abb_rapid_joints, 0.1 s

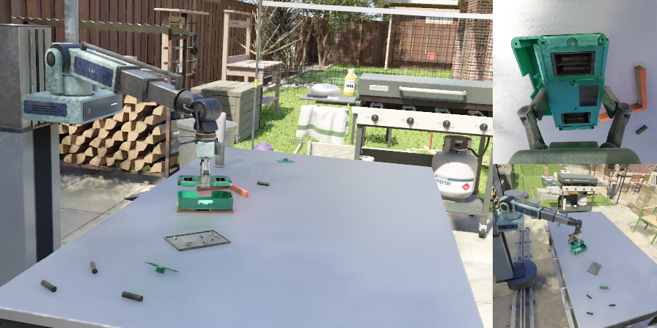R joints 26 81 112 112 0 -82 -46, 656 -293 73, 1 1 -100, -33 94 1, 85. Torso joints 675. Base. Camera 1145 -2028 555, -20 95 -23, 98 21 5
MoveAbsJ [26.0,81.2,111.8,112.0,0.5,-81.9,-45.6], vmax, fine, tool0;
g_MoveTo 85.0;
Set_torso [675.0];
Set_base [0.0,0.0,0.0];

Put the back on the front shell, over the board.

MoveAbsJ [28.1,81.5,125.6,125.8,0.1,-82.8,-47.9], vmax, fine, tool0;
g_MoveTo 75.1;
Set_base [0.0,0.2,0.0];
